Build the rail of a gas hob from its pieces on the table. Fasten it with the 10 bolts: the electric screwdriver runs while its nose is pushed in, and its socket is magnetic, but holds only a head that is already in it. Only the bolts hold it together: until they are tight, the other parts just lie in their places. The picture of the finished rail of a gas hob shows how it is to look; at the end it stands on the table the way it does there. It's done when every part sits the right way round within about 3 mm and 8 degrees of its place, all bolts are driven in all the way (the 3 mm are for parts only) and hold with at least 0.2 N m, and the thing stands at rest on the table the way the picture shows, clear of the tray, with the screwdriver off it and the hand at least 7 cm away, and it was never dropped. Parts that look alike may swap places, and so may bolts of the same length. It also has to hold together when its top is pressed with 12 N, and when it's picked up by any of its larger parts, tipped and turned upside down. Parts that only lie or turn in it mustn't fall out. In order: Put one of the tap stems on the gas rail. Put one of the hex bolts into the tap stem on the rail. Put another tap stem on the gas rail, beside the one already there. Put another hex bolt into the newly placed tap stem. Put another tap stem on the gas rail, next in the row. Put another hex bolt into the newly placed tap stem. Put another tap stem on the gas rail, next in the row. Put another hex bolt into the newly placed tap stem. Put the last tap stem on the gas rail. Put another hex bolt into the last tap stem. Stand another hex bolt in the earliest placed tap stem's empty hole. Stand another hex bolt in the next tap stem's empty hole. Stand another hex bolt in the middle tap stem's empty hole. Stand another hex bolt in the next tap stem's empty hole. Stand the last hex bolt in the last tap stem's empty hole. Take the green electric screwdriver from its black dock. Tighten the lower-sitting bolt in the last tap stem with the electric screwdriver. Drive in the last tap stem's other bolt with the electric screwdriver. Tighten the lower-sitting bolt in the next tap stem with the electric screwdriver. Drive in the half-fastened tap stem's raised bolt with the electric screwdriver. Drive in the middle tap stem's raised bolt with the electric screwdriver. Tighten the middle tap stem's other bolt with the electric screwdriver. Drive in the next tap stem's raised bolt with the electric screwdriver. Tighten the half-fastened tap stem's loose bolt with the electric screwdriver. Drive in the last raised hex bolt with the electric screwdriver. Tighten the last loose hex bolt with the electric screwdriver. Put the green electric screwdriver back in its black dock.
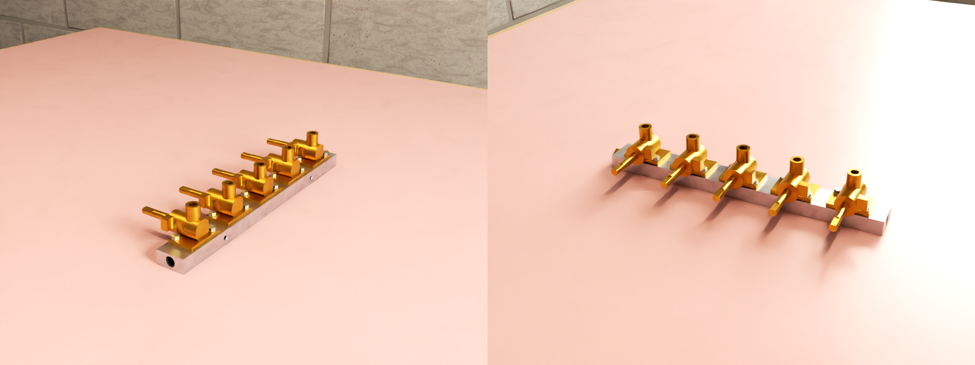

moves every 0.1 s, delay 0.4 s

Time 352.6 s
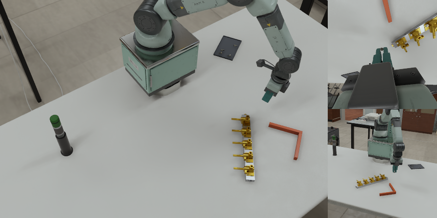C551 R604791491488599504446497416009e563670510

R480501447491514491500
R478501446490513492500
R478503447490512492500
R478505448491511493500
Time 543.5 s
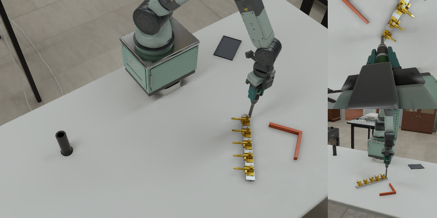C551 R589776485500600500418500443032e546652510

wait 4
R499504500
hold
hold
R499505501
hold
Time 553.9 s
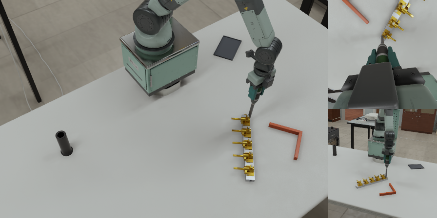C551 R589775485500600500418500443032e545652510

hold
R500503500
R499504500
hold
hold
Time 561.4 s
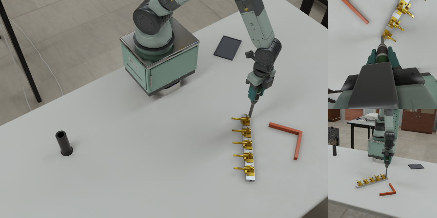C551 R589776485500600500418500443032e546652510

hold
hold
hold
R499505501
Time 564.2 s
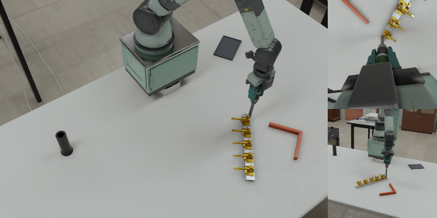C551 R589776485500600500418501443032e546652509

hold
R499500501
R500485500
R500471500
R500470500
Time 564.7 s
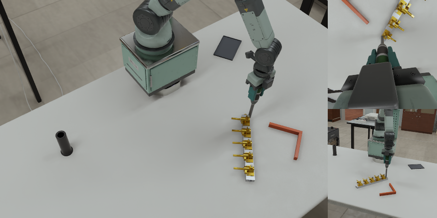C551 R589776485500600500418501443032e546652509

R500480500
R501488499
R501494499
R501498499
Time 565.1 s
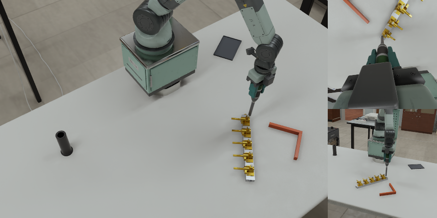C551 R589769485500600500418500443032e542649511

R501501498
hold
hold
hold
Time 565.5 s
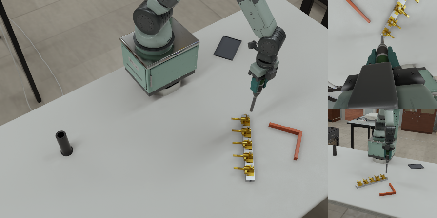C551 R589764485500600500418500443032e540647513

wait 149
R500501500
R497503501
R488501503
R480498503
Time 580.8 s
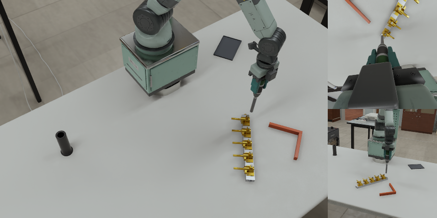C551 R590764485500600500418500443032e540647513

R476497503
R476500504
R476503504
R478507503
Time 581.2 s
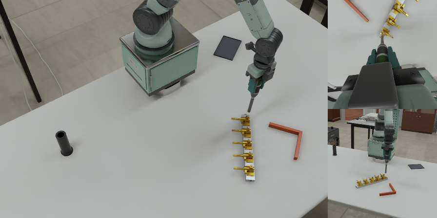C551 R586765485500600500418500443032e539646513

R487510502
R496512501
R499514500
R500514500
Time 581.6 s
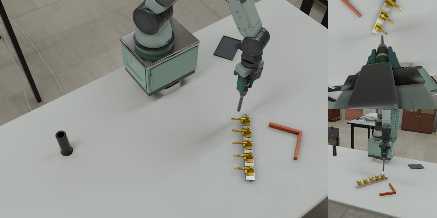C551 R576766487500600500418500443032e534643514

R500512500
R500509499
R499504497
R499501496
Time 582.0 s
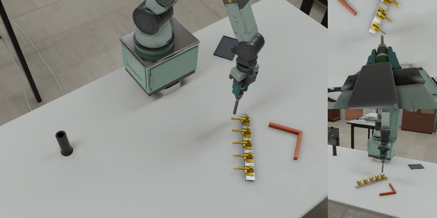C551 R574772487500600500418500443032e535644512

R500499496
R500499497
hold
hold
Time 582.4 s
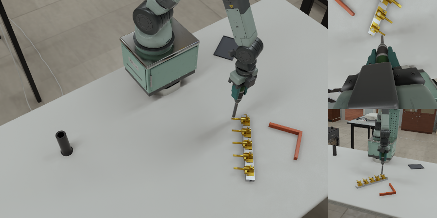C551 R574775486500600500418500443032e538647510

hold
hold
R500499502
R500497504
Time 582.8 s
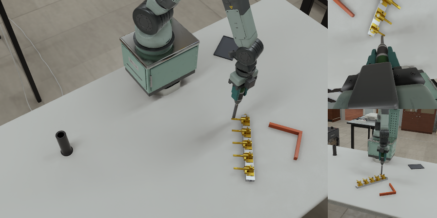C551 R573775485500600500418500443032e538647509

R500487503
R500478501
R500476500
R500480500
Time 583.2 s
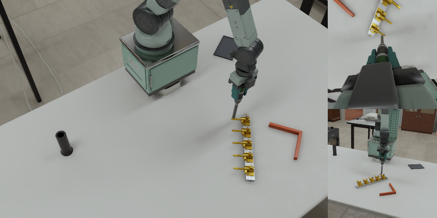C551 R573775486500600500418500443032e538647509

R500488500
hold
hold
hold
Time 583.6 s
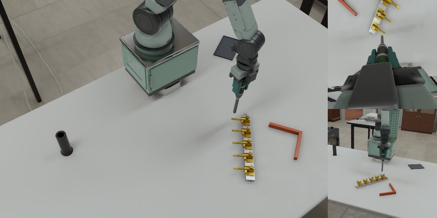C551 R573767486500600500418500443032e533643513

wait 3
R500499500
R503498500
R512496499
R521496498
R524498497
R525499497
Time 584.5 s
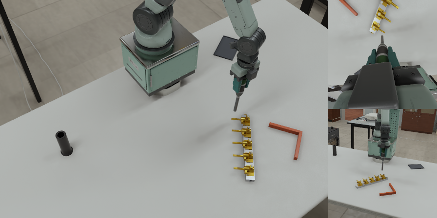C551 R573765486500600500418500443032e532642514

R525500497
R522501498
R513501499
hold
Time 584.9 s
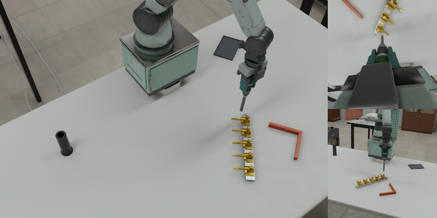C551 R581764486500600500418500443032e535644513

hold
hold
hold
hold
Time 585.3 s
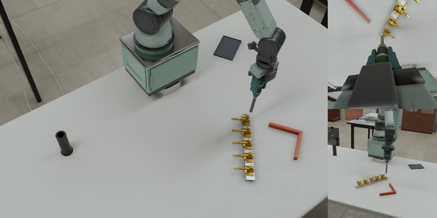C551 R589765485500600500418500443032e540647512

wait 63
R499505501
R497512502
R498515502
R500512501
R500509500
R500509500
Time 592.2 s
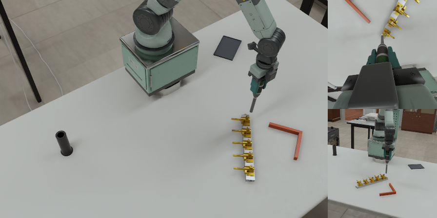C551 R589765485500600500418500443032e540647512

R500507500
R500505500
R500503500
R500503500
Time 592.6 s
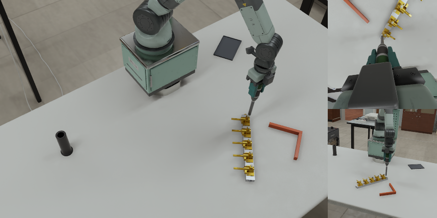C551 R589771485500600500418500443032e543650511

hold
hold
hold
hold
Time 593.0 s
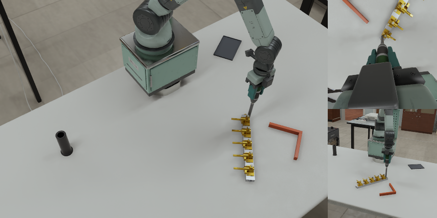C551 R589774485500600500418500443032e545651510

hold
hold
hold
hold
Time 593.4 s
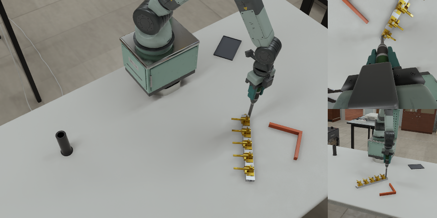C551 R589774485500600500418500443032e545651510

R500501500
R500503500
R499505500
R499505501
hold
R499504501
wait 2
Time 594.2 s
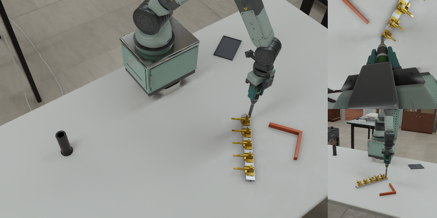C551 R589775485501600500418501443032e545652510

R499504501
R498505501
hold
hold
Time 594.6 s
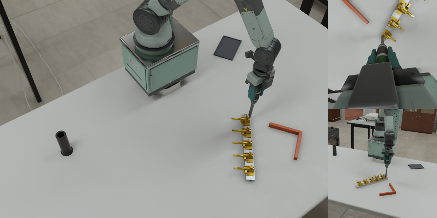C551 R589775485501600500418501443032e545652510

hold
hold
R499505501
hold
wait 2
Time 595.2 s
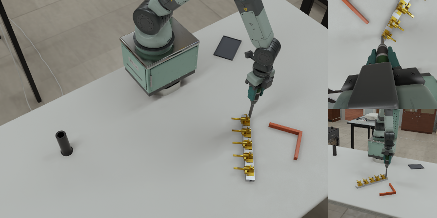C551 R589776485501600500418501443032e545652510

hold
hold
hold
hold
R498504501
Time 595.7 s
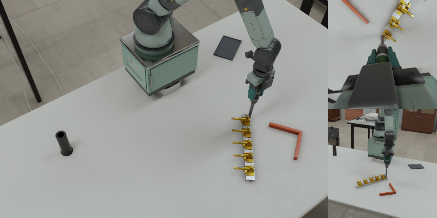C551 R589776485501600500418500443032e546652510

hold
hold
R499505501
hold
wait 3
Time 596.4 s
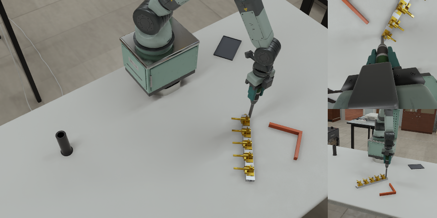C551 R589776485501600500418501443032e545652510

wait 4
R498504501
hold
R498505501
hold
hold
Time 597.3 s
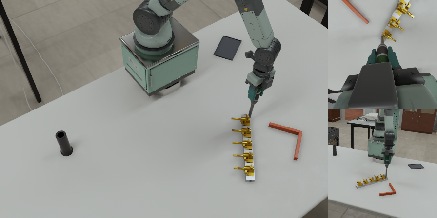C551 R589776485501600500418500443032e546652510

hold
hold
hold
hold
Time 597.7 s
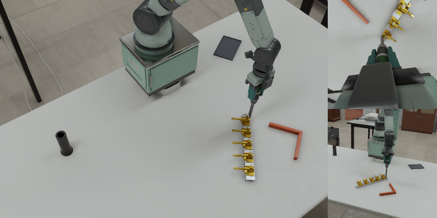C551 R589776485501600500418501443032e545652510

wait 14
R498504501
hold
R497505501
hold
R497505502
R497505502
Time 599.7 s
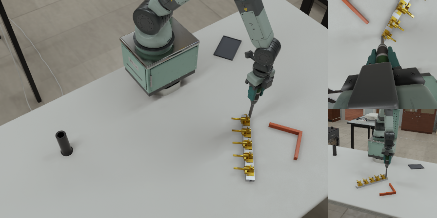C551 R589776485501600500418501443032e545652510

hold
hold
hold
hold
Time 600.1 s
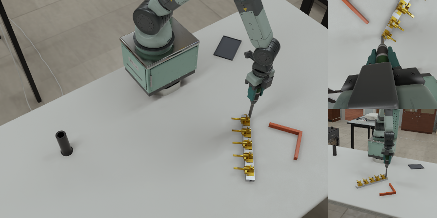C551 R589776485502600500418501443032e545652510

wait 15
R497506501
hold
R497505501
hold
hold
hold
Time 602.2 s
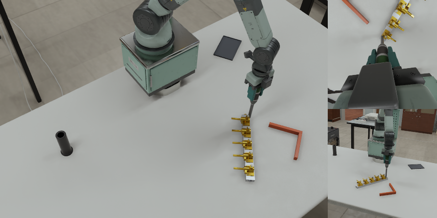C551 R589776486502600499418501443032e545652510

hold
hold
hold
hold
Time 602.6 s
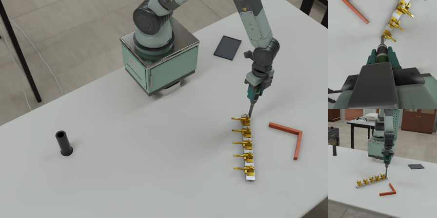C551 R589776485502600500418501443032e545652510

hold
hold
hold
hold
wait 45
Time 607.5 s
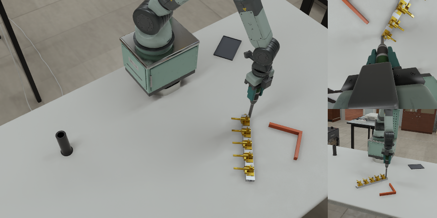C551 R589776485502600500418501443032e545652510

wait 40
R498503502
R498502502
R498501501
R498501501
R498500501
R499500501
R499500500
hold
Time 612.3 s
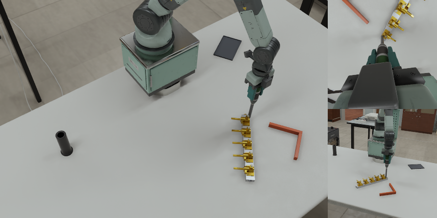C551 R589775486502600500418501443032e545651510

hold
hold
hold
hold
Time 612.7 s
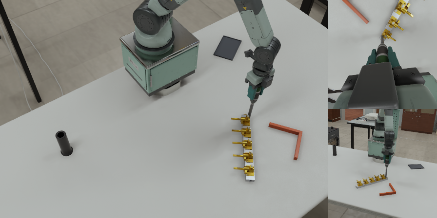C551 R589775486501600500418501443032e545651510

hold
hold
hold
hold
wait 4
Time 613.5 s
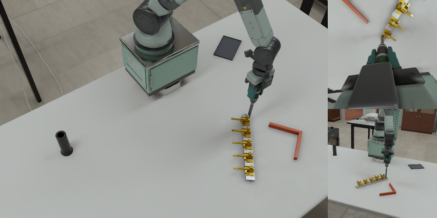C551 R589775486501600500418501443032e545651510

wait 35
R500502501
R500504501
hold
R499503500
R498503501
R498504501
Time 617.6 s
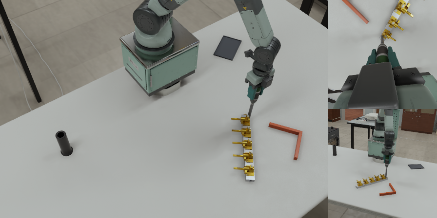C551 R589775486501600500418500443032e545651510

hold
hold
R499504501
hold
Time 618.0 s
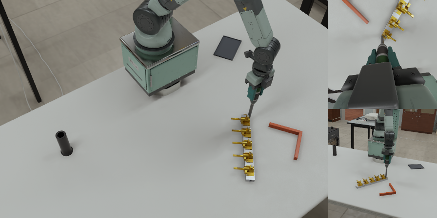C551 R589775486501600500418501443032e545651510

R499504500
hold
R499504501
hold
R498505501
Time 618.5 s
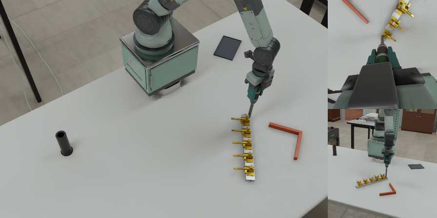C551 R589776486501600500418501443032e545652510

hold
R498504501
hold
hold
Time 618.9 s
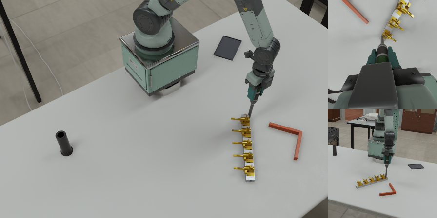C551 R589776486501600500418501443032e545652510

hold
R499505501
hold
hold
R498504501
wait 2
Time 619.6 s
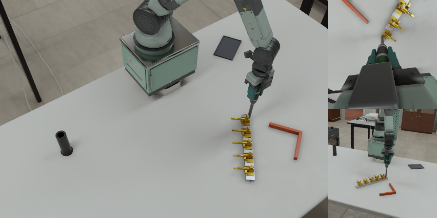C551 R589776486501600500418501443032e545652510

R499505500
hold
hold
R498504501
hold
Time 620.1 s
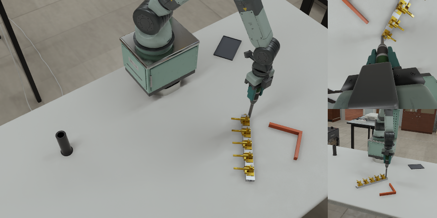C551 R589776486501600500418501443032e545652510

hold
hold
R499505501
hold
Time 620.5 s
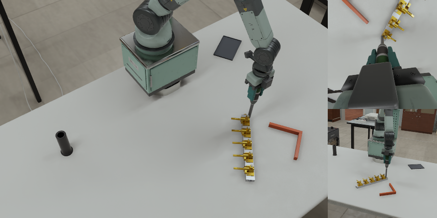C551 R589776486501600500418501443032e545652510

hold
R498504501
hold
hold
hold
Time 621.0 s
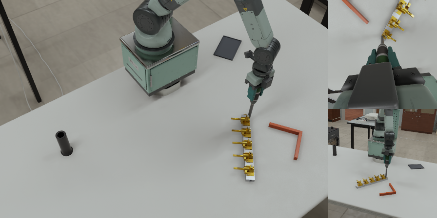C551 R589776486501600500418501443032e545652510

R499505501
hold
hold
hold
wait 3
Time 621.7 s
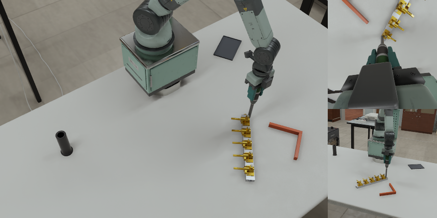C551 R589776486501600500418501443032e545652510

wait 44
R498504501
hold
hold
hold
hold
R498505501
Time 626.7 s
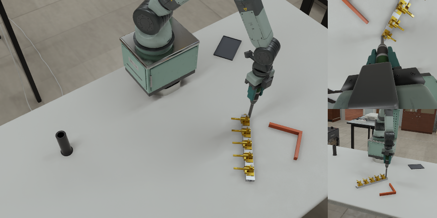C551 R589776486501600500418501443032e545652510

hold
hold
R498504501
hold
hold
R498505501
hold
hold
hold
R498504501
hold
hold
R498505501
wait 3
R497504501
hold
R498505501
hold
hold
